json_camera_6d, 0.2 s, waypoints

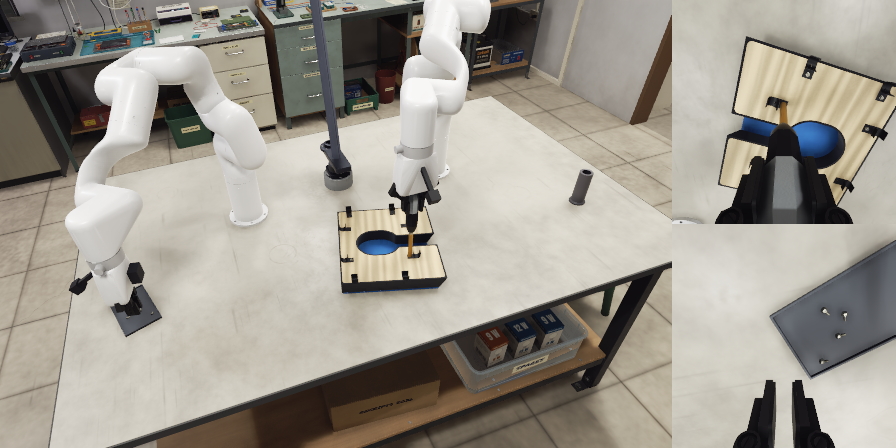R -489 193 1099, 7 76 64, -12 -63 77, 12. L 190 -53 1136, 5 76 65, -95 25 -21, 29. Camera 923, -6 -77 -64
{"right": {"position": [-0.489, 0.193, 1.099], "rotation": [-0.990, 0.129, -0.047, -0.119, -0.632, 0.766], "gripper": 0.012}, "left": {"position": [0.190, -0.053, 1.136], "rotation": [0.320, 0.603, -0.731, -0.946, 0.247, -0.210], "gripper": 0.029}}

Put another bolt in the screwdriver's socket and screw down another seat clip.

{"right": {"position": [-0.502, 0.192, 1.114], "rotation": [-0.967, -0.098, 0.237, 0.244, -0.634, 0.734], "gripper": 0.012}, "left": {"position": [0.192, -0.050, 1.139], "rotation": [0.319, 0.602, -0.731, -0.946, 0.247, -0.210], "gripper": 0.001}}
